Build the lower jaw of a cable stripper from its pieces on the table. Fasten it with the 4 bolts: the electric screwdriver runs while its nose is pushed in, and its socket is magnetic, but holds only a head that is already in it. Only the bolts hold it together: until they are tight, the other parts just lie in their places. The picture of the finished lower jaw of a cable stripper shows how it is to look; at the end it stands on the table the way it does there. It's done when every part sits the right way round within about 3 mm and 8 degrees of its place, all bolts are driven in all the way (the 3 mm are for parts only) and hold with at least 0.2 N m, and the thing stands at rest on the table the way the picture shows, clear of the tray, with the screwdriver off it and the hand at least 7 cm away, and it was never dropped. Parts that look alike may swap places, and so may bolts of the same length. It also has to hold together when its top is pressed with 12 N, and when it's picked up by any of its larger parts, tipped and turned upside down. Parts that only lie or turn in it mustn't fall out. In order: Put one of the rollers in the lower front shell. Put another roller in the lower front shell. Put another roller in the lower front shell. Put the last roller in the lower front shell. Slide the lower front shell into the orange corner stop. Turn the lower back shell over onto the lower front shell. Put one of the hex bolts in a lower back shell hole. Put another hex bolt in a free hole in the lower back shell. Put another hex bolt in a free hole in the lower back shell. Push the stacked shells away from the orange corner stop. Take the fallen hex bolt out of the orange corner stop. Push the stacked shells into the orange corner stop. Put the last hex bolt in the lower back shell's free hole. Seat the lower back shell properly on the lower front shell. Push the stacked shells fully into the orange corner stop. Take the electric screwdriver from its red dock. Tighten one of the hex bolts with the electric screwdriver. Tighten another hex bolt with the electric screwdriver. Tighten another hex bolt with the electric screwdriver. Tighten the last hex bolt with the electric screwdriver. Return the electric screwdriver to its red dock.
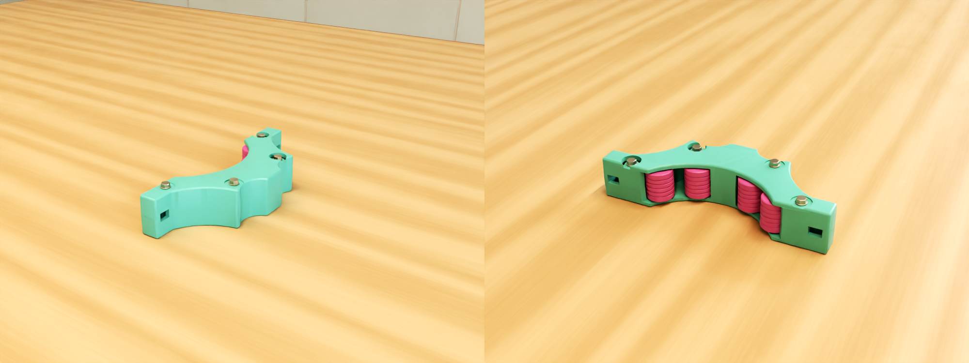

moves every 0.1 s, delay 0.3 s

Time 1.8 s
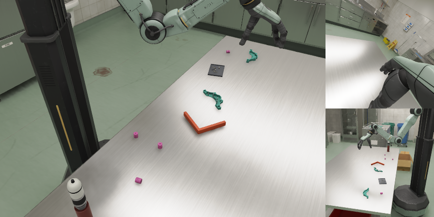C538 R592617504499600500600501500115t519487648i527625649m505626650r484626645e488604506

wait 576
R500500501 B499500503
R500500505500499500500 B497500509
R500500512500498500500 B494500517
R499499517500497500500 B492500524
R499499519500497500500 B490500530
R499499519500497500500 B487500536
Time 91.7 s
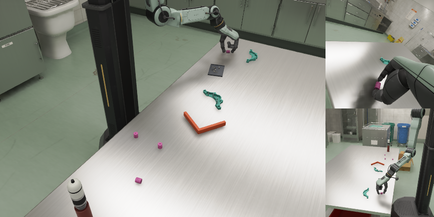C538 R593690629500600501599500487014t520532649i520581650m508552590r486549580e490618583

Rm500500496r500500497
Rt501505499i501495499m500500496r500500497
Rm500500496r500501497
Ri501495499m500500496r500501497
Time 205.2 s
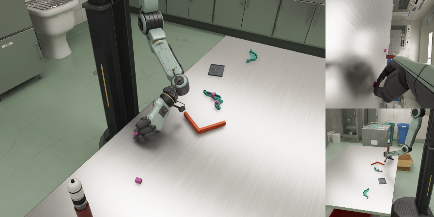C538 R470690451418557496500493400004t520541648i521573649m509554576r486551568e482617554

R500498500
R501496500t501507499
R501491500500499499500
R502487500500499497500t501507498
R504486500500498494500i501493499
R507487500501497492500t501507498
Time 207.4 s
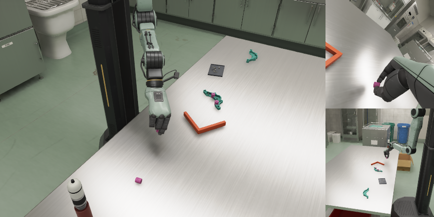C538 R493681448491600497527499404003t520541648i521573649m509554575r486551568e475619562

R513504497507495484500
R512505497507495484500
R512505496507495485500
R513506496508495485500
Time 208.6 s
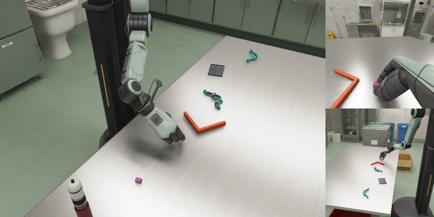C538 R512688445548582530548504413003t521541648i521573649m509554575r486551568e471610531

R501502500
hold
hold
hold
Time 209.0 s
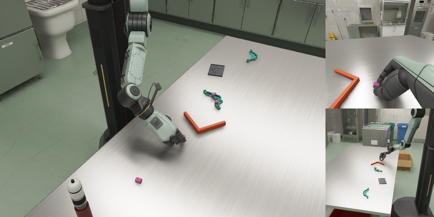C538 R512690445549582530548504412003t520541648i521573649m509554575r486551568e471610530

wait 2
Rt501504499i501496499
Rt500501500i500499500
Rt500499500i500501500
hold
Rt500499500i500501500
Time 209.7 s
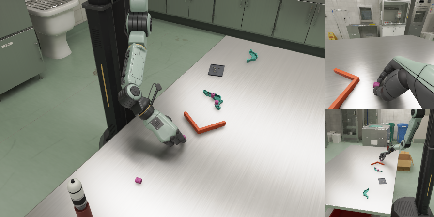C538 R512690445549582530548504412004t520540648i521573650m509554575r486551568e471610530

Rt500499500i500501500
Rt500495500i499505500m500500501r500500501
Rt500492500i499507500m500500502r500498506
Rm500498508r500499506
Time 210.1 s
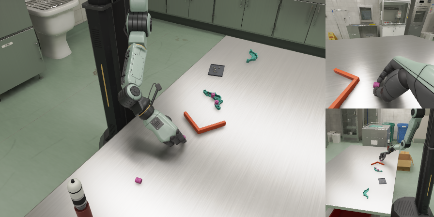C538 R512690445549582530548504412006t520539649i521575650m509554575r486551568e471610530

Ri500502500m499500507r500499507
Rm499500507r500499506
Rm500500503r500499505
Rm500500503r500499503
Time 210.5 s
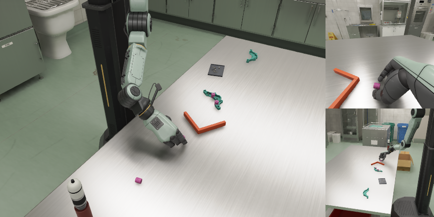C538 R512690445549582530548504412016t520531649i520582650m508553582r486550574e471610530

Rm500500503
hold
Rm500500502
Rm500500502
hold
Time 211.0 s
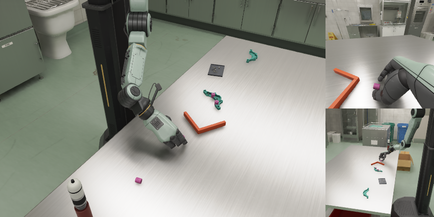C538 R512690445549582530548504412017t520531649i521582650m508553588r487548580e471610530

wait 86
R500498501499500502500
R501496501497499505500
R503494502495499508500
R503493502493499511500
R504492503492499513500
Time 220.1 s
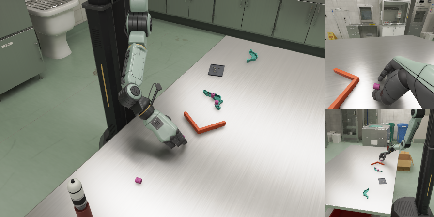C538 R512689445547583529548504412017t520531649i521582650m508553589r487548580e472611533

R504491503491499515500i499500500
R504492502491499515500
R504493502491498515500
R504494503491498515500
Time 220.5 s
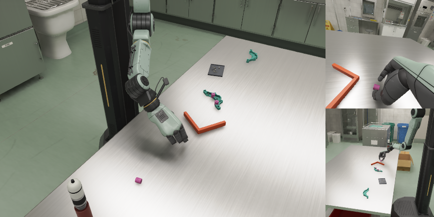C538 R513687445533592522549503413017t520531649i521582650m508553589r487548580e474614540

R504494502491499515500
R505496503491499515500
R505497503491499515500
R504497503491499515500
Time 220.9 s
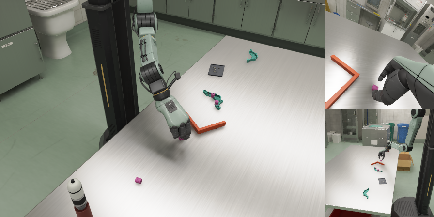C538 R514684446508599507550502413017t520531649i520582650m508553589r487548580e477617551

R504496502490499514500
R504498503490499515500
R504499503490499515500
R504499503490499515500
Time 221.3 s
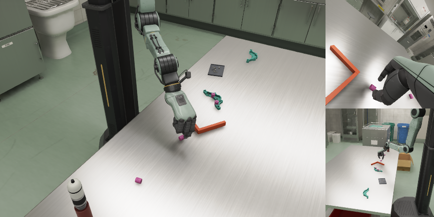C538 R514682446485599493551501414017t520531649i520582650m508553589r487548580e479618557

R504500503491499515500
R504500502491499515500
R503501502490499515500
R503503502490499514500
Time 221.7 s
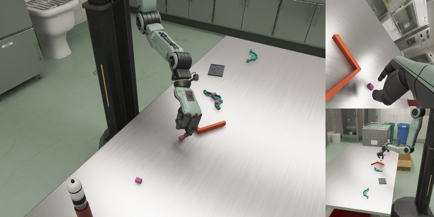C538 R515681447463590478552500414017t520531649i520582650m508553589r487548580e480618561

R503505502490499514500
R503505502490499514500
R503506502491500513500
R502507501493500510500
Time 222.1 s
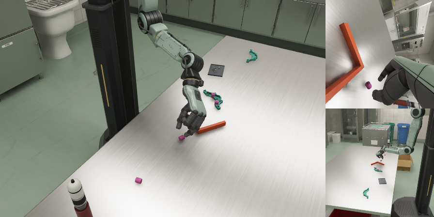C538 R516682447445576465553499415017t520531649i520582650m508553589r487548580e481618562

R501507501496499507500
R500507501498499504500
R501505501499500502500
hold
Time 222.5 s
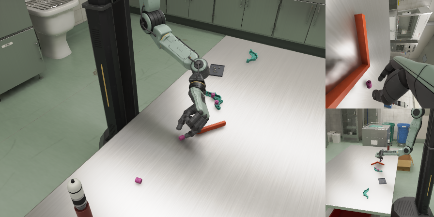C538 R516684447433560456553497416017t520531649i520582650m508553589r487548580e484618560

hold
hold
hold
hold
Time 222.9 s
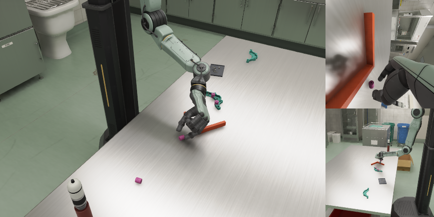C538 R516685448432558455554498416017t520531649i520582650m508553589r487548580e485618559

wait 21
R500501500
R500503500500501500500
R500505501500502500500
R500509502
R499512502500501500500
R499511501
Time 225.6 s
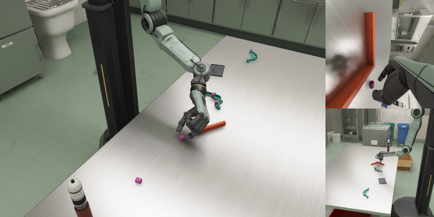C538 R516686448431558456553498415017t520531649i520582650m508553589r487548580e486618558

R500508500
hold
hold
Rt500501500
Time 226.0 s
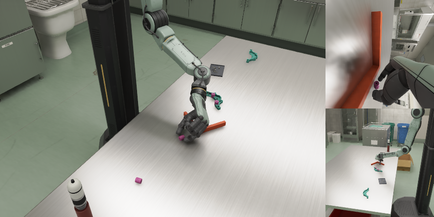C538 R516691448431558457552498414017t520531649i520582650m508553589r487548580e487617557

Rt500504500i500496500
hold
Rt501501500i500499500
R500500499t501505499i500496499m500500499r500500499
Rt501509498i501492498m500500496r500500496
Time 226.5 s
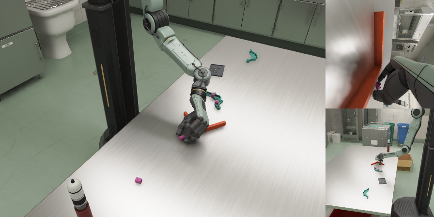C538 R516691448431558457552498414013t518533649i520579650m508553589r487548580e487617557

Rt501510498i501491498
Rm500500496r500500496
Rt501505499m500500496r500500497
Rt501506499i501495499m500500496r500500497
